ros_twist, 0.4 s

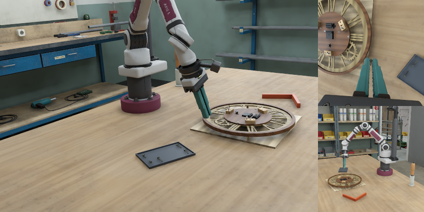R 411 -112 88, 15 29 -95, 9 -96 -28, 6. Camera 939 -892 428, -65 69 -31, 74 67 -6

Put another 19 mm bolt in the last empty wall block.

twist: {linear: {x: 0.034, y: 0.129, z: 0.022}, angular: {x: 0.19, y: -0.52, z: 0.44}}
gripper: {position: 0.000}
